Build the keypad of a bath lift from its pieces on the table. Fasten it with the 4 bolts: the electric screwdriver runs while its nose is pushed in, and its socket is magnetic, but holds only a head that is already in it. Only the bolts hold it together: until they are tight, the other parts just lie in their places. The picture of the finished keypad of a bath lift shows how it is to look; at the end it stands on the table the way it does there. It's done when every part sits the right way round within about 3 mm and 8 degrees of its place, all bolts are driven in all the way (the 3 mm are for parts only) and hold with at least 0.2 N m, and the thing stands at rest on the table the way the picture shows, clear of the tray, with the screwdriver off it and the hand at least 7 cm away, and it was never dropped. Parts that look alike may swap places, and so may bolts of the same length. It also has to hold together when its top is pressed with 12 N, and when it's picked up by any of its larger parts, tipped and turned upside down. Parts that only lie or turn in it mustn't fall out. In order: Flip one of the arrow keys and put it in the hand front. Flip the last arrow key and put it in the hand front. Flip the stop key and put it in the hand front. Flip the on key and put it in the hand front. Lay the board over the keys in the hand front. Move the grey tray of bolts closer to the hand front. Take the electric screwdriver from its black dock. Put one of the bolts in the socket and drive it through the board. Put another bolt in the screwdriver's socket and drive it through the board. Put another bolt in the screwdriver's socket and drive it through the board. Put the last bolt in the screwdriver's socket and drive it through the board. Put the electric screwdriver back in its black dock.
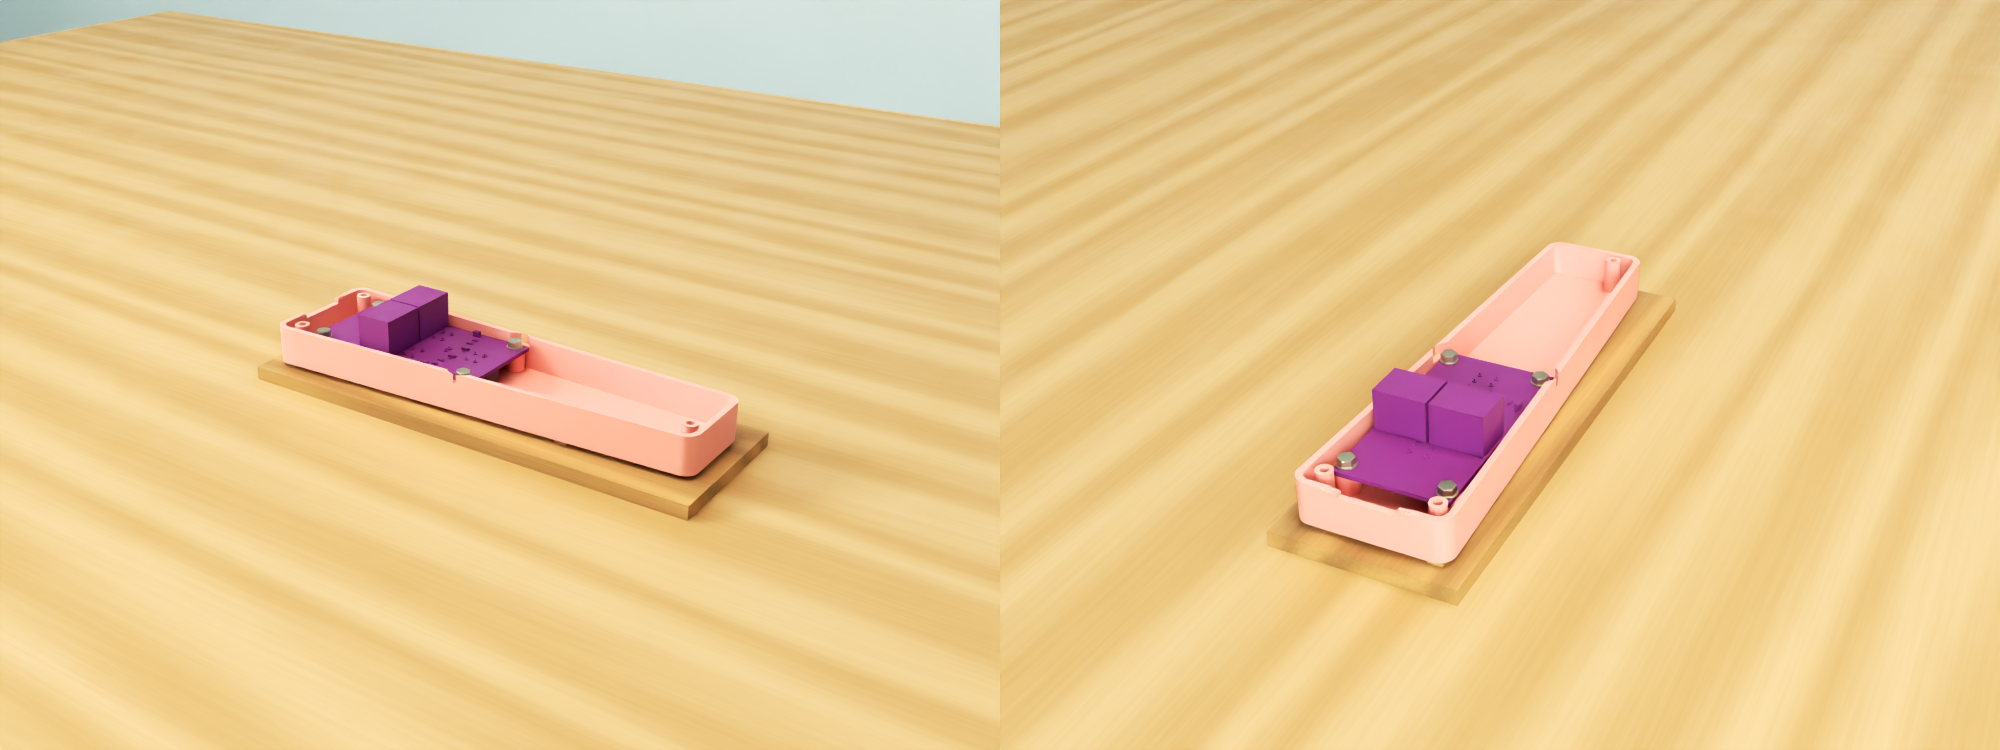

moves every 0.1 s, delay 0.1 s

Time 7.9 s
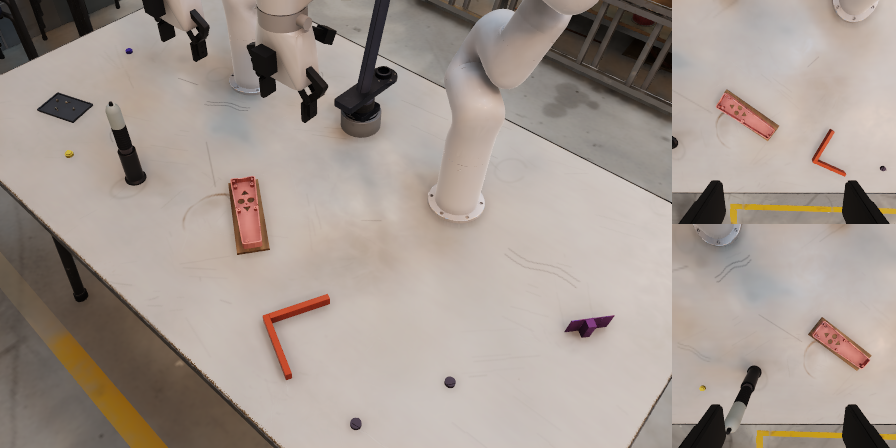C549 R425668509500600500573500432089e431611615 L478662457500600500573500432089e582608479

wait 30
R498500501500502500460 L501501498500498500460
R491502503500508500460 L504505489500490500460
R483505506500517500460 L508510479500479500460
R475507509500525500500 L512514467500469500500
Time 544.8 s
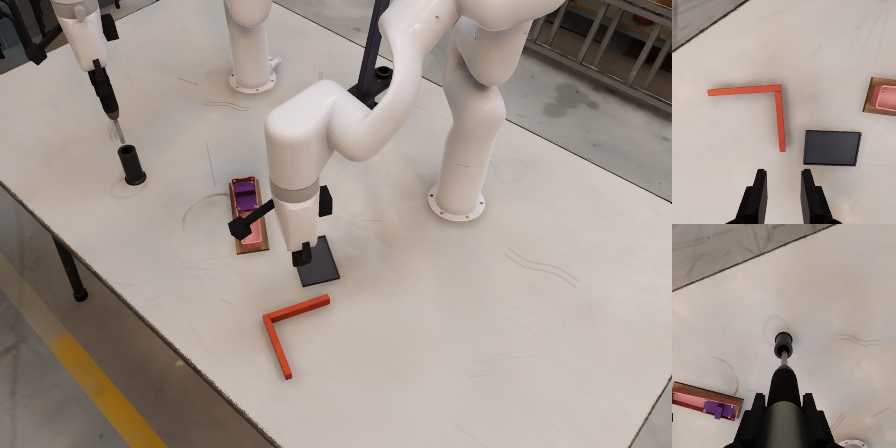C549 R383682501499600499454500589030e448607586 L481704412500600500470500595028e562607473

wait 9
R500500500
R500508500
R500518500
R501526501
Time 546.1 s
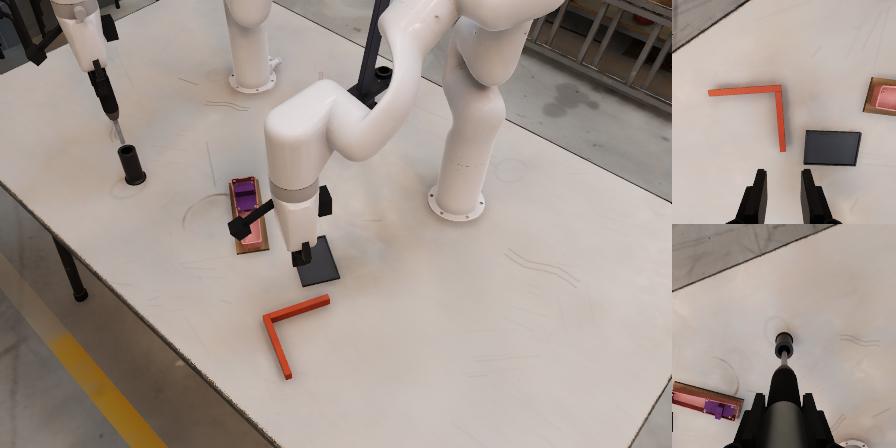C549 R383683501499600499454500589030e448607586 L481704412500600500470500595028e562607473

R500525500
R500526500
R500525500
R501525499
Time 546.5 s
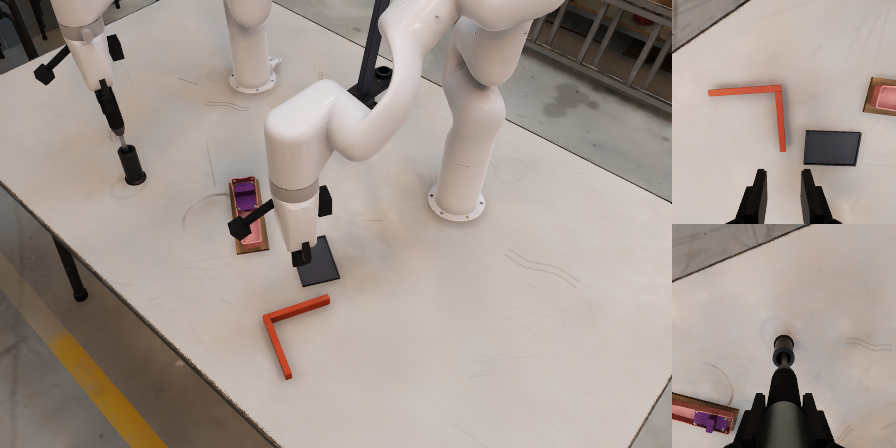C549 R383696501499600499455500589030e444607584 L481704412500600500470500595028e562607473

R501525500
R501521500
R501516500
R500508500
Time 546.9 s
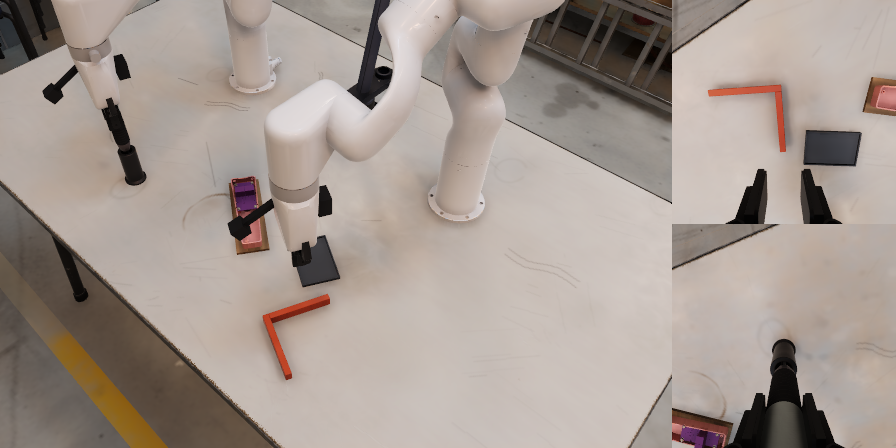C549 R383705501499600499454500589030e441607583 L481704412500600500470500595028e562607473

hold
hold
hold
hold
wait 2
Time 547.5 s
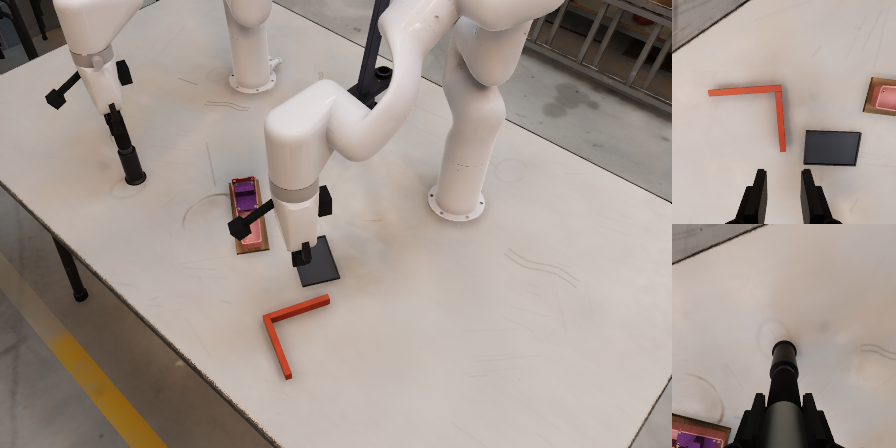C549 R383707501499600499454501589030e441607583 L481704412500600500470500595028e562607473

R500500500500500500515
hold
hold
hold
R500500500
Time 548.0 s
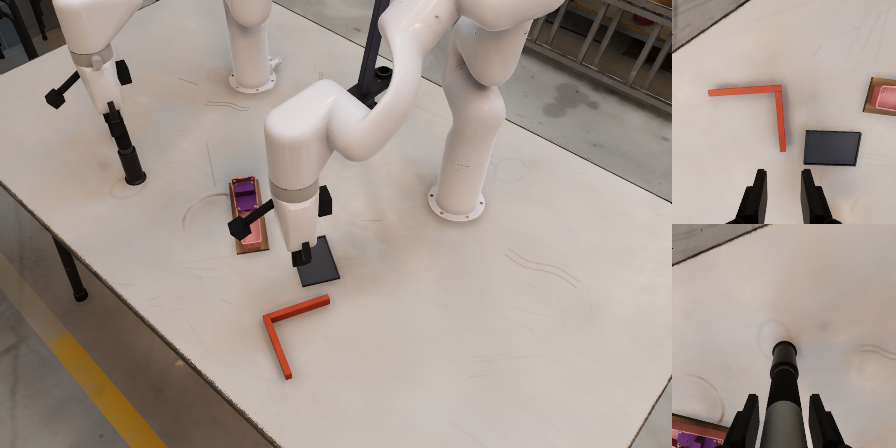C549 R383707501499600499454501589046e441607583 L481704412500600500470500595028e562607473

R500491500
R500479500
R500470499
R501469499
